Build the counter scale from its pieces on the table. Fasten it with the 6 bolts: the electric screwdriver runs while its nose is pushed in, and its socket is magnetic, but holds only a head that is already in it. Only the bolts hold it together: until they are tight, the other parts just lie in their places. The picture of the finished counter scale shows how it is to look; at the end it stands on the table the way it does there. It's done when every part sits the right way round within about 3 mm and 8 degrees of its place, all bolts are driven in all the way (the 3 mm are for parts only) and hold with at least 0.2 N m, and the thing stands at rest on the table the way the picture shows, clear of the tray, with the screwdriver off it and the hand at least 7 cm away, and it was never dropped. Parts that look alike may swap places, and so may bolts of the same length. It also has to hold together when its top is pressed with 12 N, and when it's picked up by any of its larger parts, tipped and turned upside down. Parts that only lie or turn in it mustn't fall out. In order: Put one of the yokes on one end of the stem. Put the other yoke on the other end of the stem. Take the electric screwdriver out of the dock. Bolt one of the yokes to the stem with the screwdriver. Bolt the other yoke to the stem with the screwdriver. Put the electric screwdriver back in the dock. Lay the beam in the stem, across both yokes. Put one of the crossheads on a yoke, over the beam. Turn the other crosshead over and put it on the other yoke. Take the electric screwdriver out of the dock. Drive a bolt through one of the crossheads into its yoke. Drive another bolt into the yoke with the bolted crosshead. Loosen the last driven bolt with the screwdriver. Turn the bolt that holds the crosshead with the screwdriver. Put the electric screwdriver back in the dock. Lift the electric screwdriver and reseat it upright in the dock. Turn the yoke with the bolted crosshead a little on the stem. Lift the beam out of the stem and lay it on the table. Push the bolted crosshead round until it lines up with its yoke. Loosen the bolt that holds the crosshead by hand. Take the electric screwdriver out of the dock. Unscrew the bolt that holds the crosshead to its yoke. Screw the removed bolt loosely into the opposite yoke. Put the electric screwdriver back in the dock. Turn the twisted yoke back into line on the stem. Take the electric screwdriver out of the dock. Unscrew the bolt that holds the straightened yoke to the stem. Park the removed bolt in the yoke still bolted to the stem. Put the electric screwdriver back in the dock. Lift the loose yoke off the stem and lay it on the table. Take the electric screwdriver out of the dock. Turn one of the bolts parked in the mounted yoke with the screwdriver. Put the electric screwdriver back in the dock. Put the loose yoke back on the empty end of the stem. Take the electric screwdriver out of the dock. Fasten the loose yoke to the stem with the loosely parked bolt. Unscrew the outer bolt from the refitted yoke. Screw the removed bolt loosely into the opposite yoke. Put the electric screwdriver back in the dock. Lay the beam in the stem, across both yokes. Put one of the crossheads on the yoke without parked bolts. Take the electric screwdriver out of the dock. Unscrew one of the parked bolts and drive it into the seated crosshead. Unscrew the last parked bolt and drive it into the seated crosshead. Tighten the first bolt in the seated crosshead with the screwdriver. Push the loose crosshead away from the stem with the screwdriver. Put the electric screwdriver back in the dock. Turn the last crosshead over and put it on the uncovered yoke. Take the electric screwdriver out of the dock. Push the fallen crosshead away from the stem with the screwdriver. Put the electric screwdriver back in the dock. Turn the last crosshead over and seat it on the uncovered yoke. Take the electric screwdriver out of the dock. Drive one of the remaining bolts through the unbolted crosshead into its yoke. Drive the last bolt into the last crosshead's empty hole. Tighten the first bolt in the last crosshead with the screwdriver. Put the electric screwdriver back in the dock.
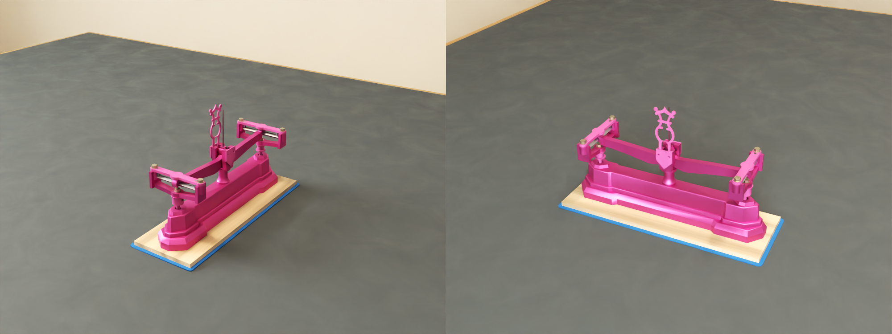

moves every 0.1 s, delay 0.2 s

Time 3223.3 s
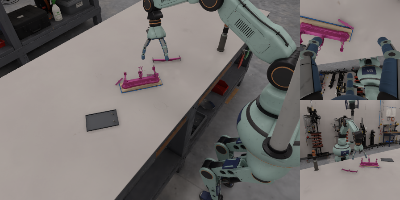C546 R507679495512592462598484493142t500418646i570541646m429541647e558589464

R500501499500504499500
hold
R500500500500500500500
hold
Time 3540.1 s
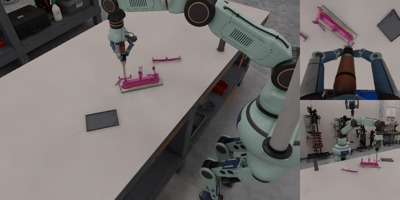C546 R463661471503600499418502442022t500475644i514507642m486507642e542590439

R502499498500455500500t500528484
R502499499500456500500
R503498499500456500500
R503498499500456500500
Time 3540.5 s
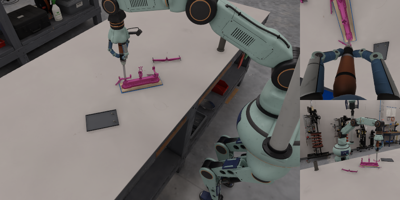C546 R464661470502600501473502404022t500475644i514507642m486507642e543587439

R502498500500463500500
R501499500500473500500
R501499500500485500500
hold
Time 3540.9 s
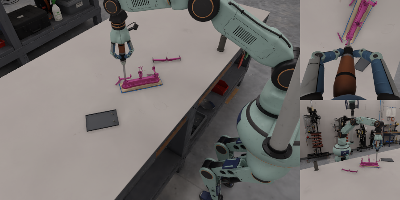C546 R465661470501600502527502404022t500475644i514507642m486507642e545585438

hold
hold
hold
hold
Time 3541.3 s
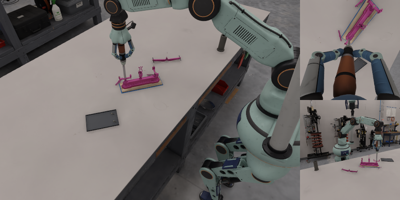C546 R465661470501600503540502408022t500475644i514507642m486507642e545584438

hold
hold
hold
hold
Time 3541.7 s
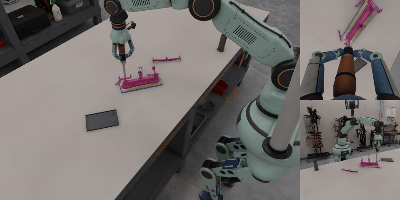C546 R465661470501600503539502408022t500475644i514507642m486507642e545584438

hold
hold
hold
hold
hold
hold
hold
Rm519484484
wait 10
R500498500
R500497500
R500496500
R500493500
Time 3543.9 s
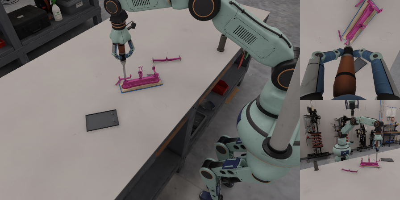C546 R465661470501600503539502408022t500475644i514507642m486507642e545584438

R500490500
R500490500500504500500t500529484
R500490500500509500500
R500492499500516501500
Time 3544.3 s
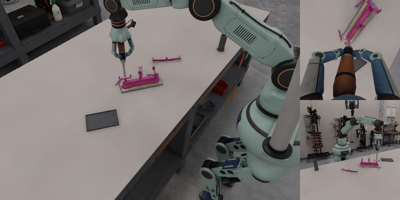C546 R465658470501600502539502408022t500475644i514507642m486507642e545584438

R500494499500522501500t500528484
R500497499500527501500
R500499499500531501500
R500500499500532501500
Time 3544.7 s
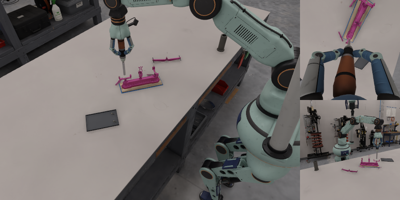C546 R465656470501600502517502402022t500475644i514507642m486507642e545583438

R500500499500532501500
R500500500500533501500
R500500500500533501500
R500500500500533501500
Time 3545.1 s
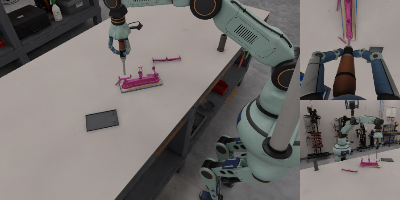C546 R465656470500600502463502407022t500475644i514507642m486507642e546583438

R499500500500532501500
R499500500500532501500
R500500500499533502500
R500500500499533502500t500529484
